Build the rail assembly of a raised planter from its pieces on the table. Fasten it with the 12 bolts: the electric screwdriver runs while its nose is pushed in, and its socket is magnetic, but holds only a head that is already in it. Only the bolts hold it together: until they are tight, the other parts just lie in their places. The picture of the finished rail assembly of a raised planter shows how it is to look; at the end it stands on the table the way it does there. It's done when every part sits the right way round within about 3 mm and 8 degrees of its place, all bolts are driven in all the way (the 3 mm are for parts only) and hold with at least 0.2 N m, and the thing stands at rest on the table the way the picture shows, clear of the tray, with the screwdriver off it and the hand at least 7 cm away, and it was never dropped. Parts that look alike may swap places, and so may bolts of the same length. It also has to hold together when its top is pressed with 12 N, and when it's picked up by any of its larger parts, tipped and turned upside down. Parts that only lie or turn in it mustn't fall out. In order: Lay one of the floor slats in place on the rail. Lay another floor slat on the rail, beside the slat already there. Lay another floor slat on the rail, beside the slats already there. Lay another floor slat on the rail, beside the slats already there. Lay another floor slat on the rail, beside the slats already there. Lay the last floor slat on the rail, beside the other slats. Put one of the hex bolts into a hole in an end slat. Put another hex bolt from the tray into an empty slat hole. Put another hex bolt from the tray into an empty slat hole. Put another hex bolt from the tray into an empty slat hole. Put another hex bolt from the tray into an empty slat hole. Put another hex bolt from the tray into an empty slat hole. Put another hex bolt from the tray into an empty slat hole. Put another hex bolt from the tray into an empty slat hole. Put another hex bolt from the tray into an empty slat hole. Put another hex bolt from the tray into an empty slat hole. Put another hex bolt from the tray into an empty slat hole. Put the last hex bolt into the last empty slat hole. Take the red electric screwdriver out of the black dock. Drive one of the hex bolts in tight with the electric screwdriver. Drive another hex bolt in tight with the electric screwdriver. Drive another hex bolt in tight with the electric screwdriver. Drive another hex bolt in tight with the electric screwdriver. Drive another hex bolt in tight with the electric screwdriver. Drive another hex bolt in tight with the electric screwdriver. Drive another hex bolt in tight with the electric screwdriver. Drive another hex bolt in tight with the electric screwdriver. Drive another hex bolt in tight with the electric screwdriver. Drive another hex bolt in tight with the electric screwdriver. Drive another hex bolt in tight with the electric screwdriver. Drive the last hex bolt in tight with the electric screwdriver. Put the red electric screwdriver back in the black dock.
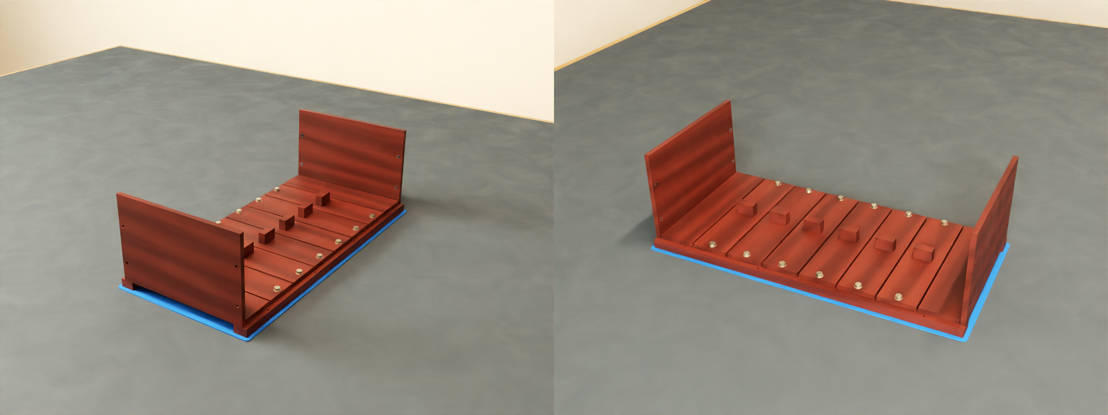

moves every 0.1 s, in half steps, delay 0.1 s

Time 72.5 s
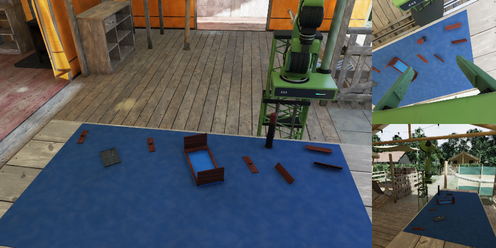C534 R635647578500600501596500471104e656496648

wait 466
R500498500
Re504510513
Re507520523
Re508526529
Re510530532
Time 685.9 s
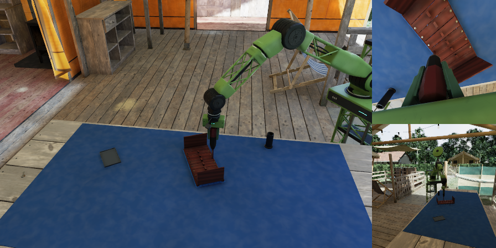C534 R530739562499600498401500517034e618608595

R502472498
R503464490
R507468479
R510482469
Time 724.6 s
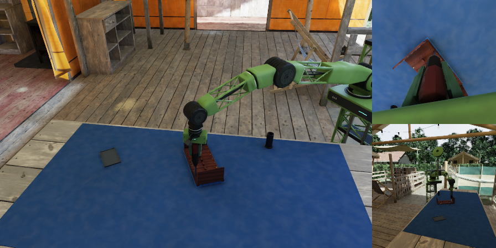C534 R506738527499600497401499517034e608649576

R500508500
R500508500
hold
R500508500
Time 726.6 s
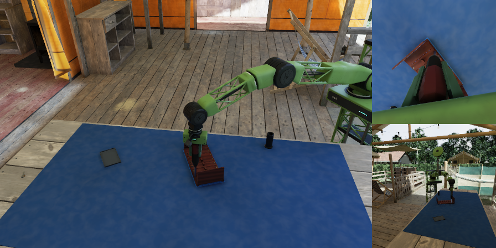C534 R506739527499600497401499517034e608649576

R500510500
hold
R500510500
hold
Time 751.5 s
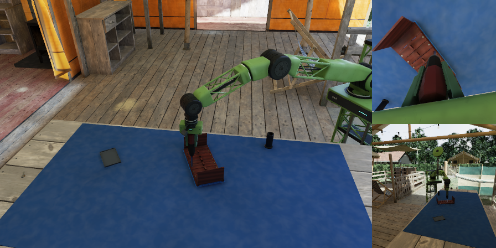C534 R501737545499600496401500517034e605643587

R500510500
hold
R500508500
R500508498
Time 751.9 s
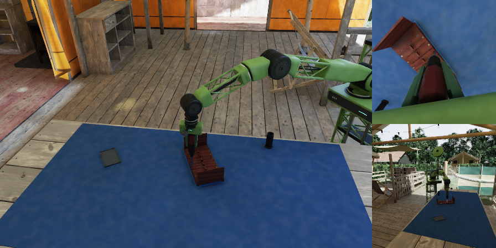C534 R501738545499600496401500517034e605643587

hold
R500510500
hold
hold
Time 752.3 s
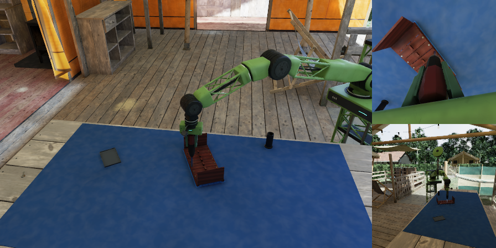C534 R501738545499600496401500517034e605643587

hold
hold
hold
R500510500
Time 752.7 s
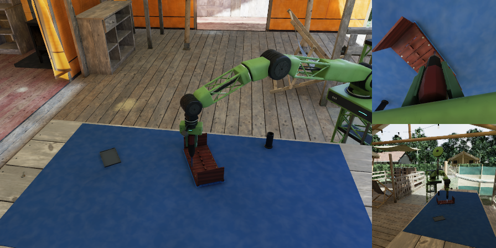C534 R501738545499600496401500517034e605643587

hold
hold
hold
R500510500
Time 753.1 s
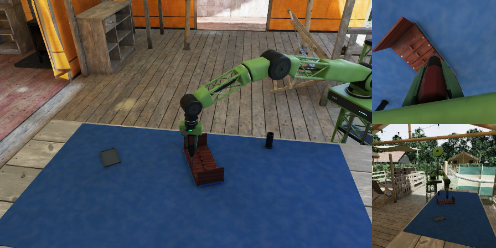C534 R501738545499600496401500517034e605643587

hold
hold
hold
R500512500
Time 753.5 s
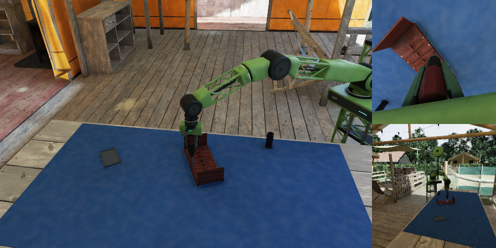C534 R501738545499600496401500517034e605644587

hold
hold
hold
hold
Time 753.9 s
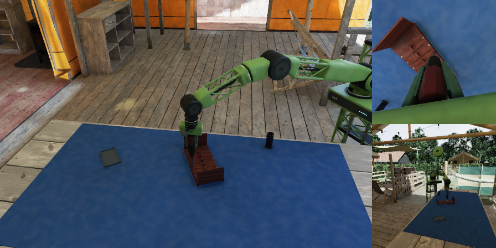C534 R501739545499600496401500517034e605644587

hold
hold
hold
R500510502
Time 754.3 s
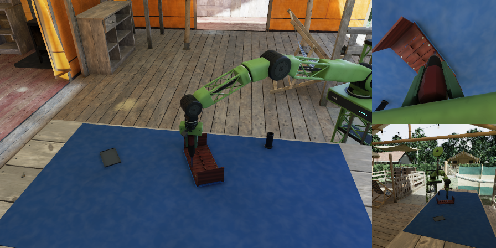C534 R501739545499600496401500517034e605644587

hold
R500510502
R502512500
hold
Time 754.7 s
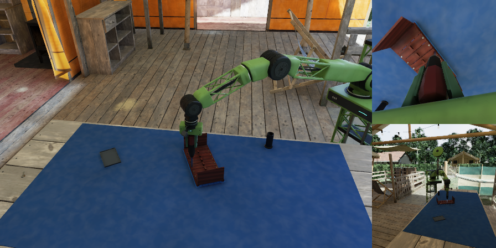C534 R501739545499600496401500517034e605644587

hold
hold
hold
hold
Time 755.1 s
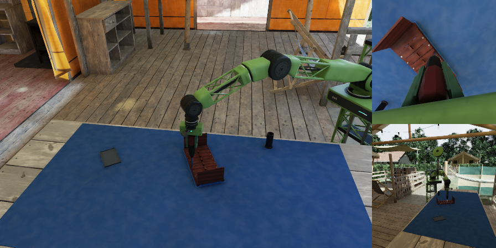C534 R501739545499600496401499517034e605644587

hold
hold
hold
hold
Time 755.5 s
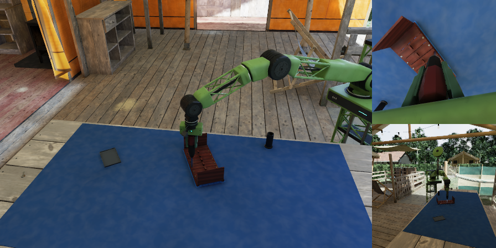C534 R501739545499600496401499517034e605643587

hold
R500510502
hold
hold
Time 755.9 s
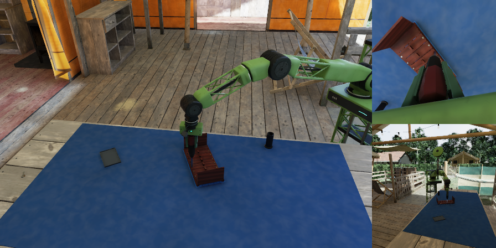C534 R501739545499600496401500517034e605644587

R500512500
hold
hold
hold
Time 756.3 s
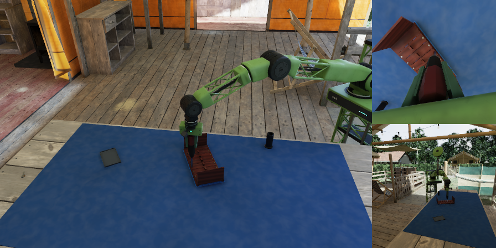C534 R501739545499600496401500517034e605644587

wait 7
R502506502
R502492502
R499476504
R498470512
R495464524
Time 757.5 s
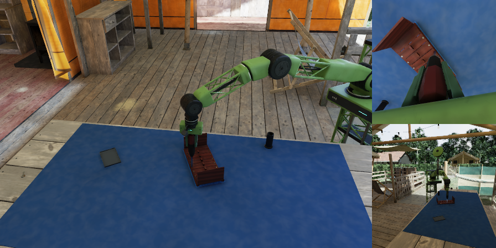C534 R501737545499600496401500517034e605641588

R493474535
R490490541
R491494535
R495494524
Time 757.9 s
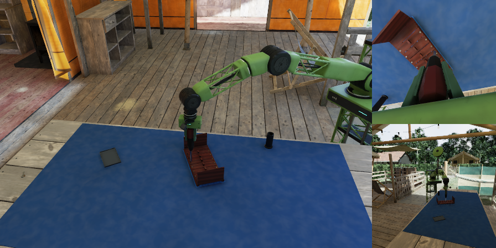C534 R499733553499600496401500517034e604638593

R498496512
hold
hold
hold
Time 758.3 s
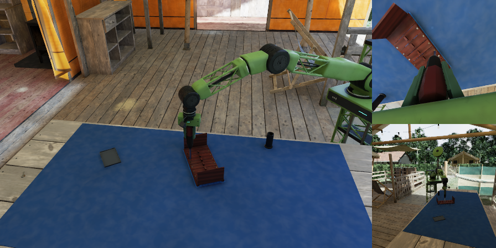C534 R499732555499600496401500517034e604638594

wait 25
R501500496
R499506492
R499508494
R500508498
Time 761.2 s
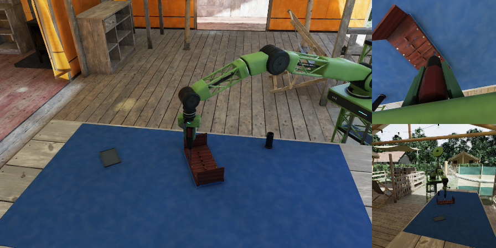C534 R498734554499600496401500517034e604639593

R500504500
R500504500
R500506500
R500504500
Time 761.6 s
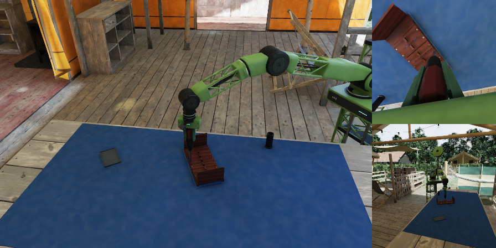C534 R498735554499600496401500517034e604640593

R500506500
R500508500
R500508500
R500510500
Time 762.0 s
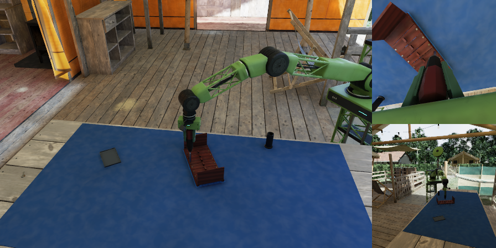C534 R498737554499600497401500517034e603641593

hold
hold
R500508500
hold
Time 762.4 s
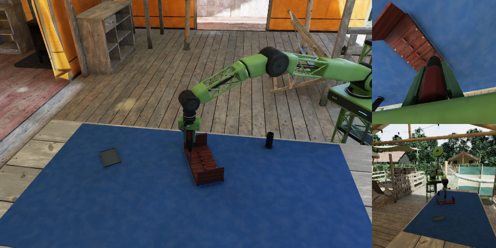C534 R498737554499600496401500517034e603642593

hold
R500506498
hold
hold
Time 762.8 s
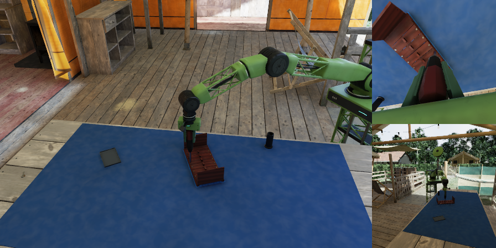C534 R498738554499600496401500517034e603642592

R500508500
hold
hold
hold
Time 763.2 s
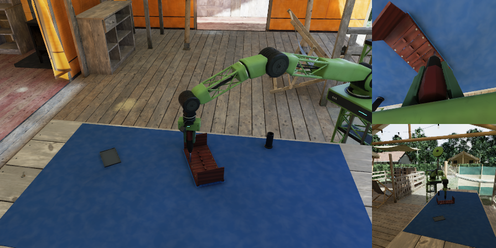C534 R499738554499600496401500517034e603642592

R500508500
hold
hold
hold
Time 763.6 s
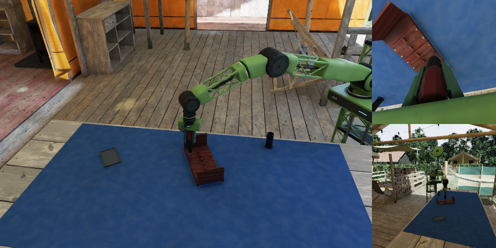C534 R499738554499600496401500517034e603642592

hold
R500508500
hold
hold
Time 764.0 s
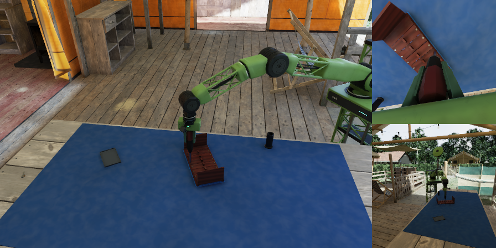C534 R498738554499600496401500517034e603642592

R500508500
hold
hold
R500508502
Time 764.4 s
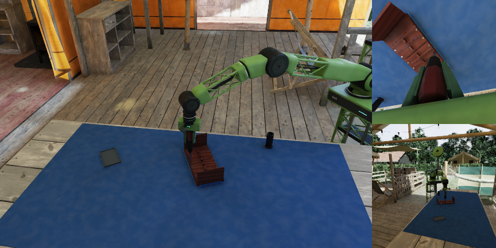C534 R499738554499600496401500517034e603642592

R500510502
hold
hold
hold
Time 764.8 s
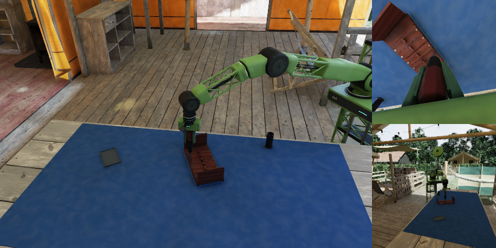C534 R498739554499600496401500517034e603642592

R500508500
hold
hold
hold
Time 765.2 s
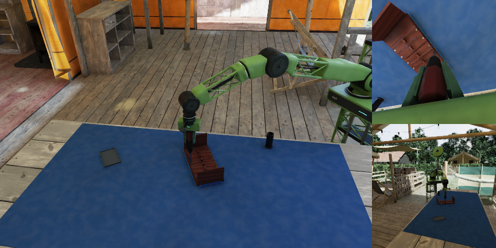C534 R498739554499600496401500517034e603642592

hold
R500510502
hold
hold
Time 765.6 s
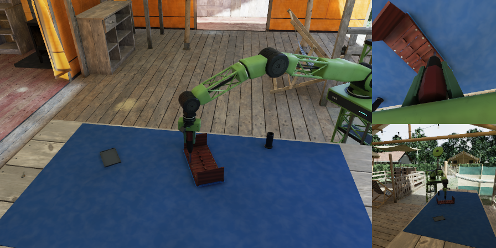C534 R498739554499600496401500517034e603642592

hold
hold
hold
hold
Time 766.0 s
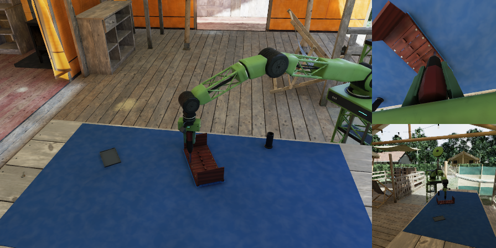C534 R498739554499600496401500517034e603643592

hold
hold
R500508500
hold
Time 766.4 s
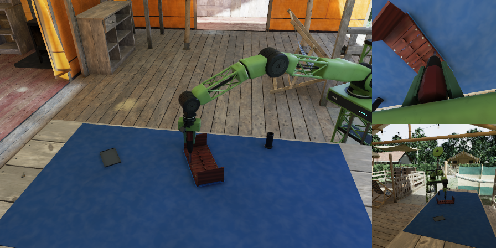C534 R498739554499600496401500517034e603643593

hold
hold
hold
hold
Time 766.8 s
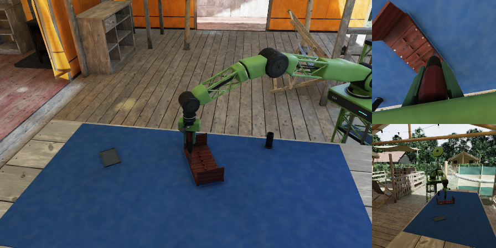C534 R498739554499600496401500517034e603643592

hold
hold
hold
R500510500
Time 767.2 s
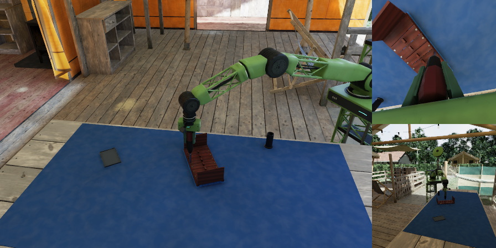C534 R498739554499600496401500517034e603643592

hold
hold
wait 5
R500502500
R500486500
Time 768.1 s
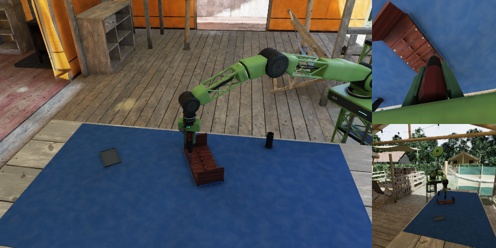C534 R498739554499600496401500517034e603643592

R499472506
R498466514
R496466528
R493480539
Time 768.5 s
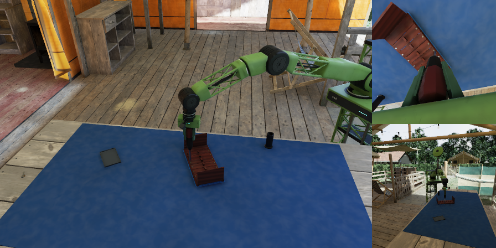C534 R498733557499600496401500517034e604638594

R490492541
R492494531
R496496518
R499496508
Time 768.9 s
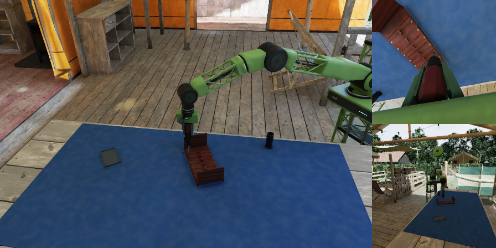C534 R496732563499600496401500517034e603637599

hold
hold
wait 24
R499500496
R499504490
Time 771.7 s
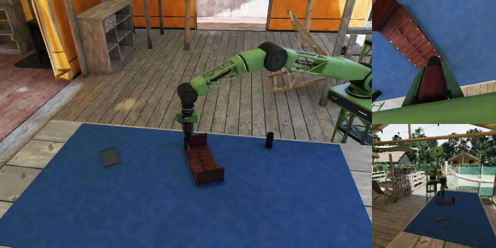C534 R496732563499600496401500517034e603637598

R499506492
R500504498
R500504500
R500506500
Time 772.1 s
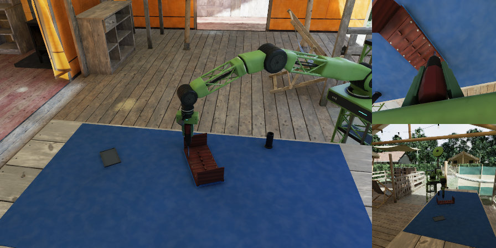C534 R496734562499600496401500517034e602639598

R500506500
R502504502
R502506500
R500508500
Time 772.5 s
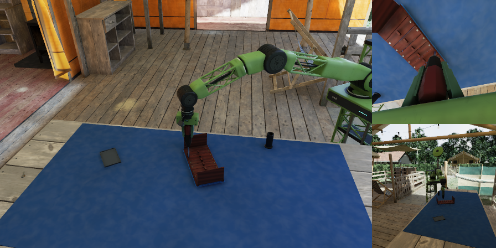C534 R496736562499600496401500517034e602640598

R500510500
R500510500
R500508500
R500506500
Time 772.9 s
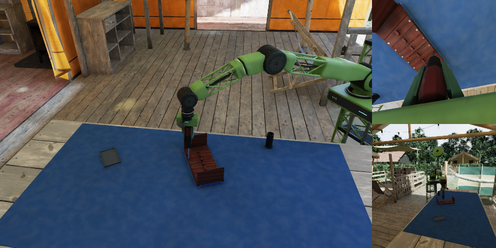C534 R496737562499600497401500517034e602641598

hold
R500508500
hold
R500508500
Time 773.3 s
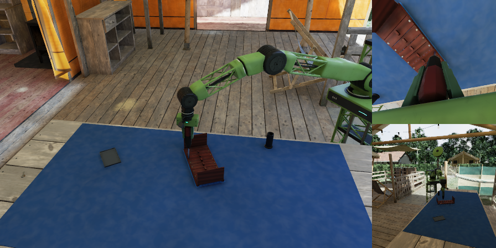C534 R496738562499600497401500517034e602641598

hold
R500508500
hold
hold
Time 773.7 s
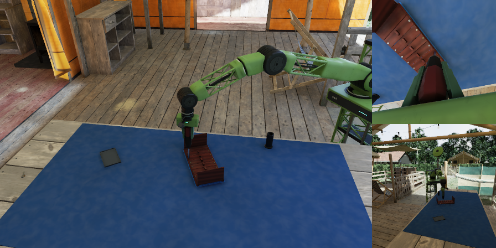C534 R496738562499600497401500517034e602641598

R500508500
hold
hold
R500508500
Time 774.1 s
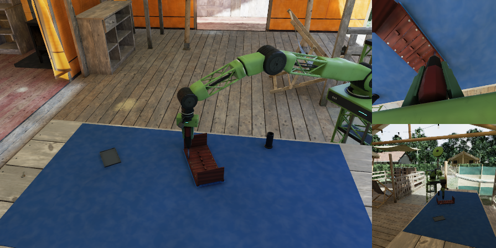C534 R496738562499600497401500517034e602641598

hold
hold
R500508500
hold
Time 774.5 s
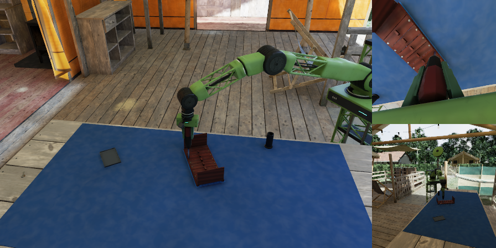C534 R496738563499600496401500517034e602641598

hold
R500508500
hold
R500508500
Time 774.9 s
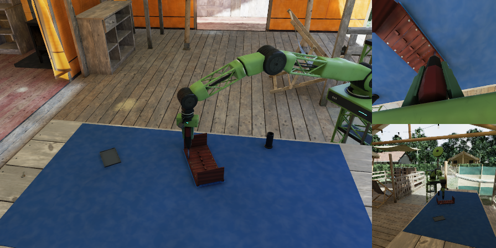C534 R496738563499600496401500517034e602641598

hold
R500508500
hold
R500508500
